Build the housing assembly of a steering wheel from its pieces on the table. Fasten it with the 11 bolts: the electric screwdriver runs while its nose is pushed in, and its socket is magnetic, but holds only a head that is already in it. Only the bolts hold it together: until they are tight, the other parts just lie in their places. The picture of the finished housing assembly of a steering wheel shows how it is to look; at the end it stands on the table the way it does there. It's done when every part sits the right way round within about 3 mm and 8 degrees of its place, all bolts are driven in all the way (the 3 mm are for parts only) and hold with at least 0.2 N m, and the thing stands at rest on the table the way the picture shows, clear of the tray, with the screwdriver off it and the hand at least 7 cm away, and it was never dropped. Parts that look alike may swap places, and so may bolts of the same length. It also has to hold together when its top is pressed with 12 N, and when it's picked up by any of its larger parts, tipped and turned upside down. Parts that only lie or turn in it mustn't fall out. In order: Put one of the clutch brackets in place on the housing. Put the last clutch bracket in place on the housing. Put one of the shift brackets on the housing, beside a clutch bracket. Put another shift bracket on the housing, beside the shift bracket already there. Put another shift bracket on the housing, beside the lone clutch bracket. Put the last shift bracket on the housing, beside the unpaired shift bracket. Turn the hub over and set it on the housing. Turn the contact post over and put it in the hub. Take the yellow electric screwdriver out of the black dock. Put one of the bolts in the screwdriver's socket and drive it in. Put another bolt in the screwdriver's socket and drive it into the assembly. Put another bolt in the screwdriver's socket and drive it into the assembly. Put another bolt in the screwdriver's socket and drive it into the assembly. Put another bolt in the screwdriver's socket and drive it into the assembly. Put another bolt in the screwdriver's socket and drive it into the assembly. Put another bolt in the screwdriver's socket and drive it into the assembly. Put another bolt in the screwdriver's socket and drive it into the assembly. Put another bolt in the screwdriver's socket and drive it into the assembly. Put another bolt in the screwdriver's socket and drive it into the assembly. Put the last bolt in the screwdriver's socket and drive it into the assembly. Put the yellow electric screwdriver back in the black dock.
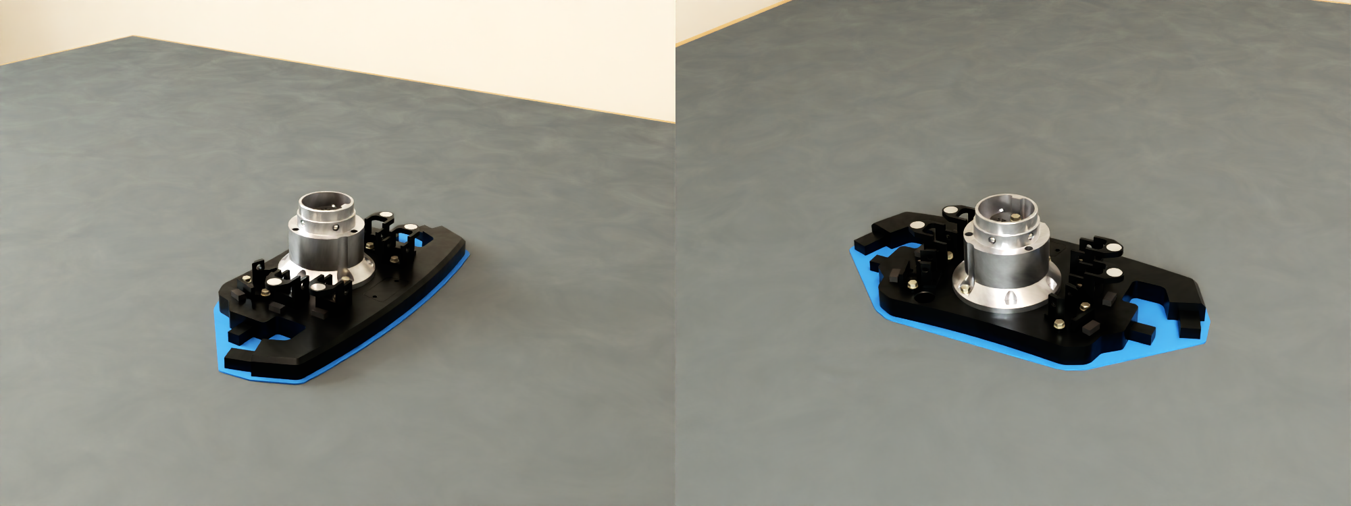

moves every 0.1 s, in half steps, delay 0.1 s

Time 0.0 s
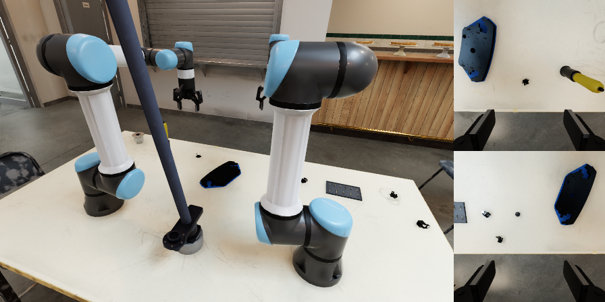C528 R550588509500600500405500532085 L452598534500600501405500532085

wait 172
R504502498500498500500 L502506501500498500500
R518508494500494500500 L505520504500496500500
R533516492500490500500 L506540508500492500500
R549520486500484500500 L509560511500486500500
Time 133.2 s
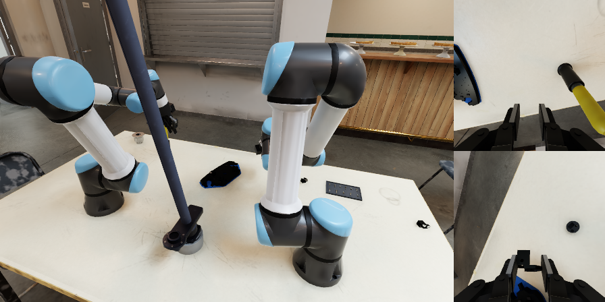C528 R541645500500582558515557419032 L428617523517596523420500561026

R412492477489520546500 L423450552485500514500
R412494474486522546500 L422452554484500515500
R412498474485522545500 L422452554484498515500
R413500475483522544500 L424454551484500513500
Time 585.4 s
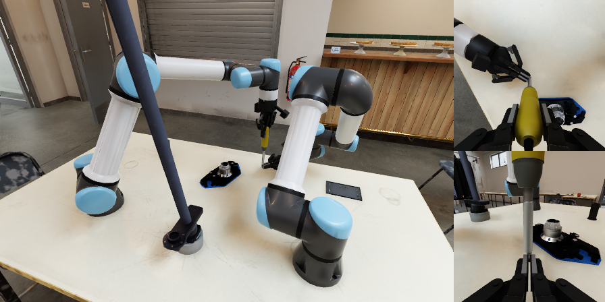C528 R546652493406515469468500595002 L542609492502600501437502422029

L502500501
hold
hold
L502498501
hold
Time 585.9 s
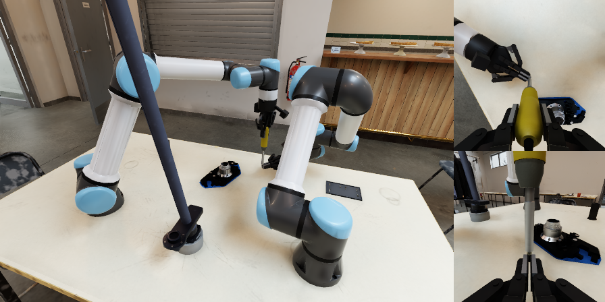C528 R546652493406515469468500595002 L542609492502600501437502422029

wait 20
L500500500
hold
L501502498
L504502501
L506500502
L504500501
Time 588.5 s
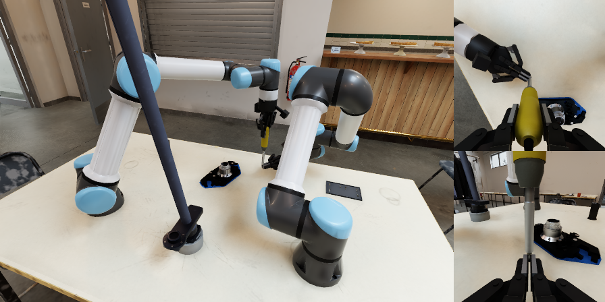C528 R546652493406515469468500595002 L543609492501600501437502422029

L501500498
L500502497
L497500497
L497500500
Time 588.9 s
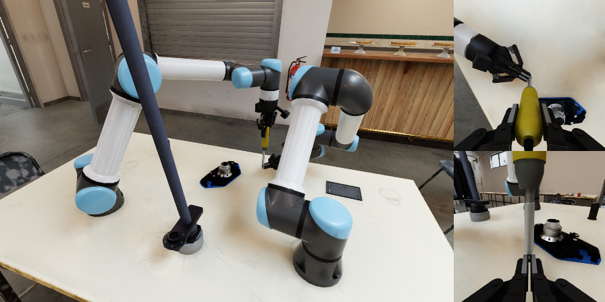C528 R546652493406515469468500595002 L543609492501600501437502422029

L499500502
hold
L502500501
hold
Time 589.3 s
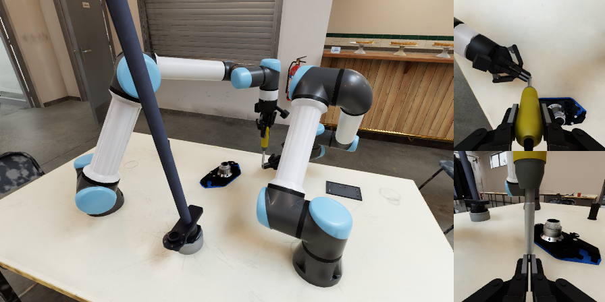C528 R546652493406515469468500595002 L542609492502600501437502422029

hold
hold
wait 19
L500500500500498500500
L500500500501482498500
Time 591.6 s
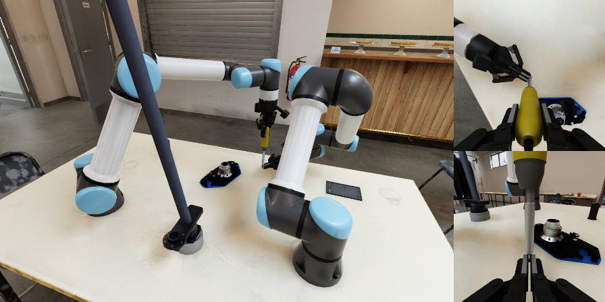C528 R546652493406515469468500595002 L543609492501600501438501422029

L501500498501464498500
L503500500500456500500
L502500501500456500500
L500500500500460497500
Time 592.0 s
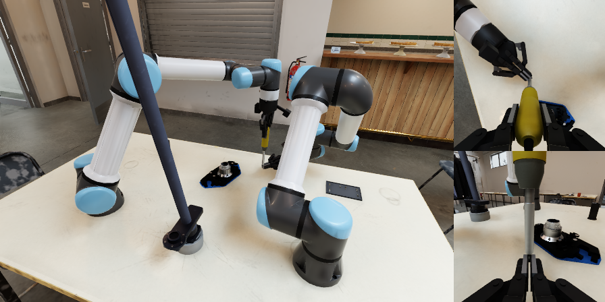C528 R546652493406515469468500595002 L543609492501600501464501407029

L500500500501468498500
L501500498500496500500
L500500500500530500500
L500500500500544497500
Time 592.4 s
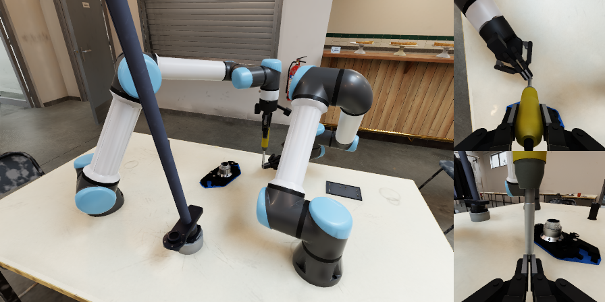C528 R546652493406515469468500595002 L543609492501600501471502404029

L500500500498546499500
L500500500500546500500
L500498500500544500500
L502496501500544500500
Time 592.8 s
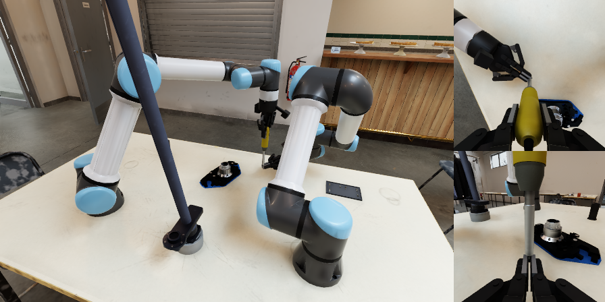C528 R545652493406515469468500595002 L543609492502600501436502423029

L502498501500546500500
L502498501498546499500
L500498500498546499500
L500498500500544500500
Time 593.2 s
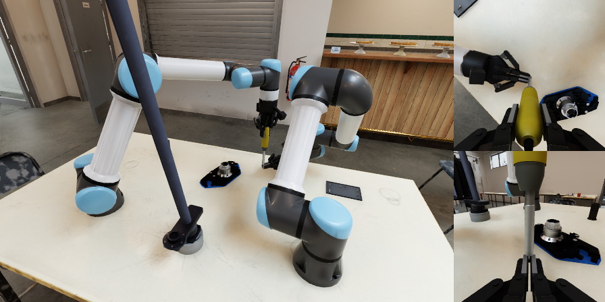C528 R546652493406515469468500595002 L543609493502600500416502446029

L500498500500544500500
L500498500500542500500
L500498500500534500500
L500498500500506500500
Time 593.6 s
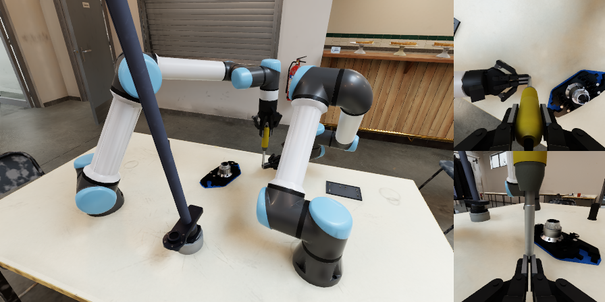C528 R546652493406515469468500595002 L543610492502600500402502478029

L500498500500478500500
L500500500
L500502500500498500500
hold
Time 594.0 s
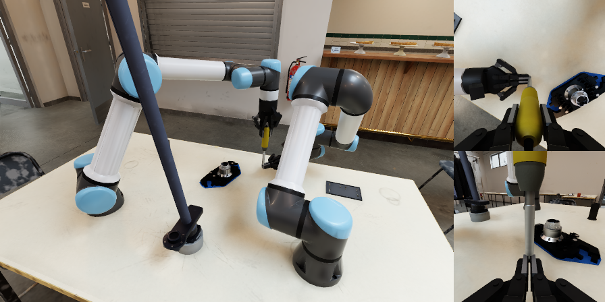C528 R546652493406515469468500595002 L543610492502600500405502469029

hold
hold
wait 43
R500500500500500500508
hold
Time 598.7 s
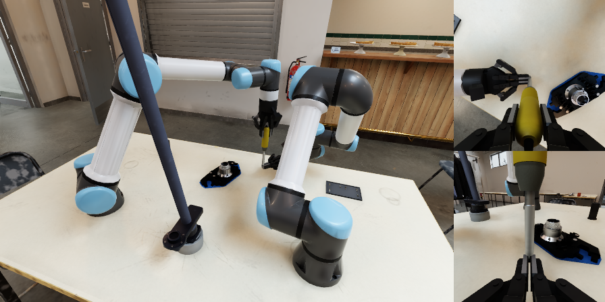C528 R545652493406515469468500595016 L543610492502600500405501470029

hold
hold
R502500501 L500494500
R513498506 L497482500
R529496509 L493468499500498500500
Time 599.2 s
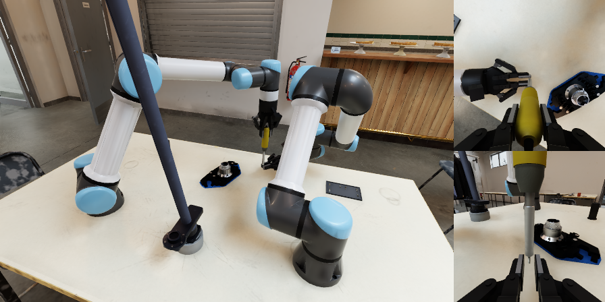C528 R546652494406515469468500595014 L543609492502600500405501470029

R542496510508500494500 L471458496500490500500
R550496506517498486500 L446456493500480500500
R560496501524496481500 L420464486501474498500
R568498495528494477500 L402480482500470500500
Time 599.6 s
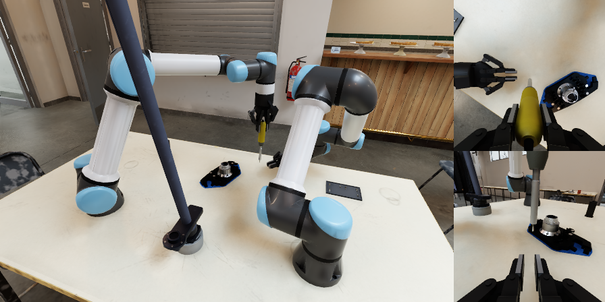C528 R556651495408524470467494594014 L534601491502600500408502460029

R570496492531492474500 L398492481500470500500
R569496491529490472500 L394502482499470502500
R567496489529488472500 L395514481499468502500
R569496488530488471495 L397524482500468503500
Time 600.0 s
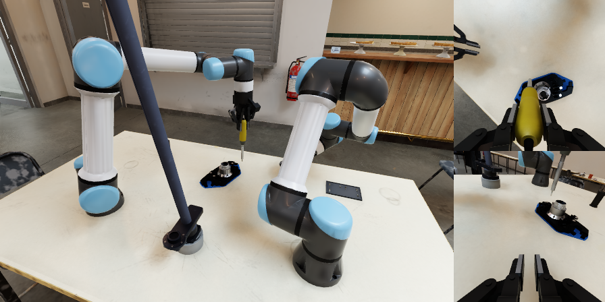C528 R569650494415544472461482590014 L514600488503600500418503443029

R568498485529486472500 L405540484500470503500
R571500485528484471500 L417552486500470500500
R570502486526484470500 L448558490500480500500
R567500487525484471500 L480552493500490503500
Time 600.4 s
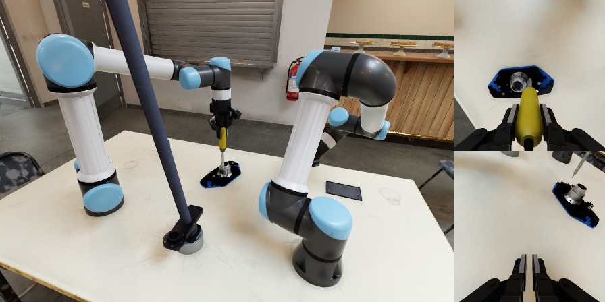C528 R587650490430568477446471579008 L492610484503600501436503424029

R570498484525482471500 L494542495
R570498484523480470500 L500526497
R567500484522480469500 L501512498
R568502482522480469500
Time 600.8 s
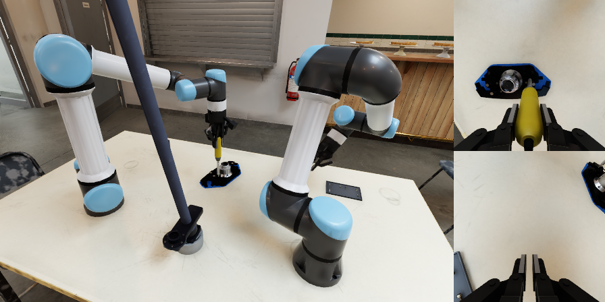C528 R602650487449584483430471565008 L490619483502600500438501422029

R568502482522478469500
R571506482520478467500
R569510481517478468500
R571516479516478466500
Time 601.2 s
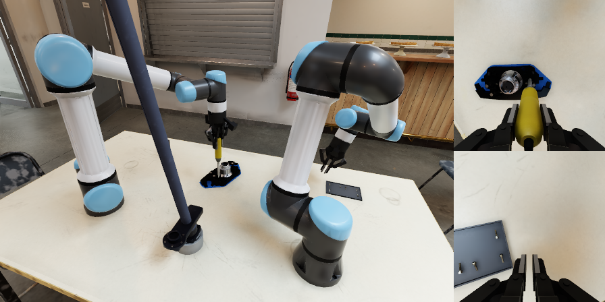C528 R617651483471595491416479549008 L491619483502600501438502422029

R567522481513478466500
R561530484512478468500
R542534491509484474500
R524538494507488482500
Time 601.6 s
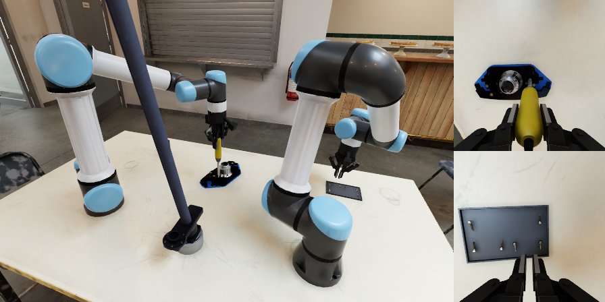C528 R630655480492600497407493536008 L491619483502600501438502422029

R510534498
R503524500501498496500
R499512502
hold
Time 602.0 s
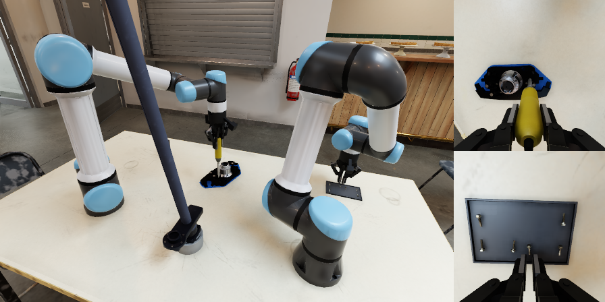C528 R633662479500600500405500530008 L491619483502600501438502422029

R500500500
hold
hold
hold
hold
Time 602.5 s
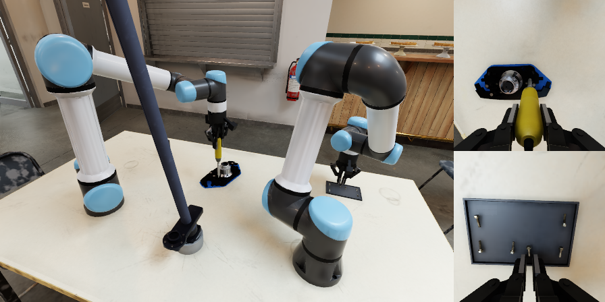C528 R633662479500600500405500530008 L491619483502600501438502422029

hold
hold
hold
hold
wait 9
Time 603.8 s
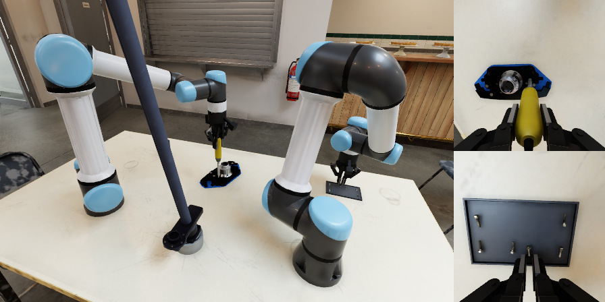C528 R633662479500600500405500530008 L491619483502600501438502422029

hold
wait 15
L499504502
L500510503
L502510501
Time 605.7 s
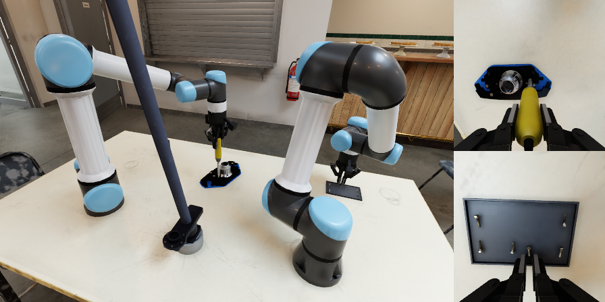C528 R633662479500600500405500530008 L490620483502600501438502422029

L500506500
hold
hold
hold
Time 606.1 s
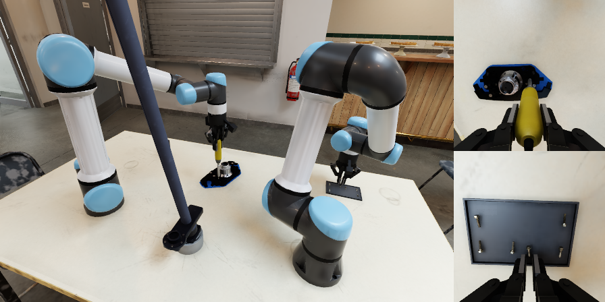C528 R633662479500600500405500530008 L490621483502600501438502422029

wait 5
L500500500
hold
L500502500
hold
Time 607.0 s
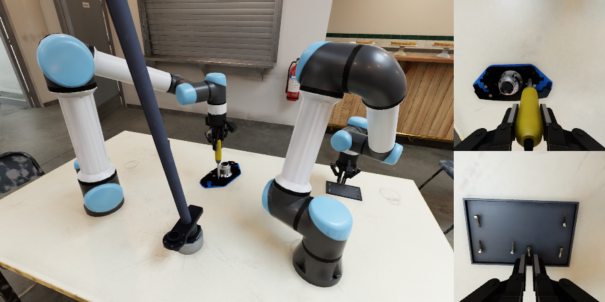C528 R633662479500600500405500530008 L491621483502600501438502422029

hold
L500500500
hold
hold
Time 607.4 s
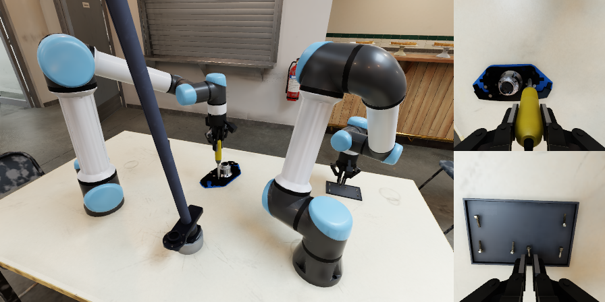C528 R633662479500600500405500530008 L490622483502600501438502422029

L500500500
hold
L500500500
hold
hold
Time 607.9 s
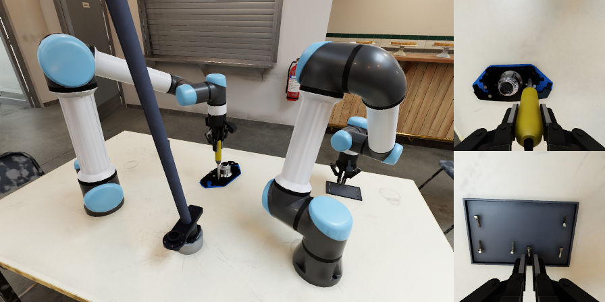C528 R633662479500600500405500530008 L491622483502600501438501422029

hold
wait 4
L500500500
hold
L500502500
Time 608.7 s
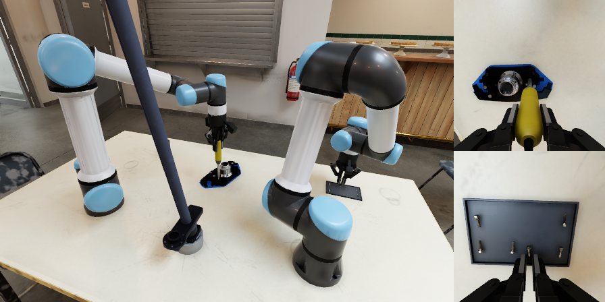C528 R633662479500600500405500530008 L491622483502600500438501422029

hold
hold
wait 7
L500502500
L500506500
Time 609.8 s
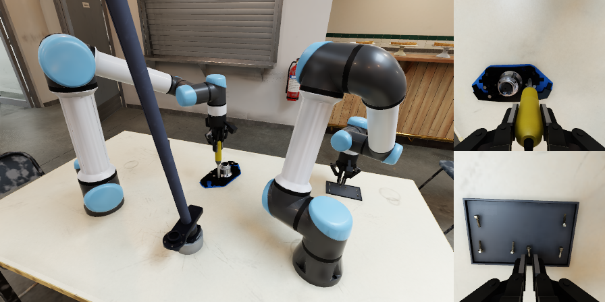C528 R633662479500600500405500530008 L491623483502600501438501422029

L500508500
L500508500
L500506500
L500508500
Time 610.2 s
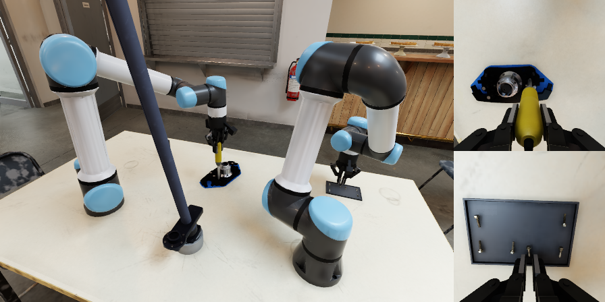C528 R633662479500600500405500530008 L491624483502600500438501422029

hold
L498506499501500498500
hold
hold
